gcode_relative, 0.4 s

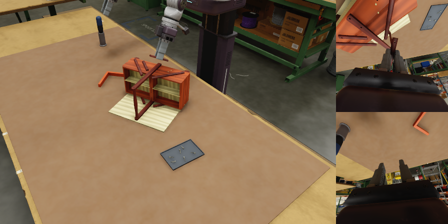R 450 -273 297, 48 -10 -87, 21 98 1, 40. L 476 272 272, 47 10 -88, 26 93 24, 12. Base. Camera 1035 1095 802, -45 -62 -64, -80 59 0

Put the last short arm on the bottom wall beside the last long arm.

T1 G91 G1 X-58.2 Y-21.4 Z-3.3 A4.1 B18.6 C-5.6 S40.1
T2 G91 G1 X-28.4 Y-4.9 Z-28.8 A-3.8 B18.4 C-0.6 S0.3
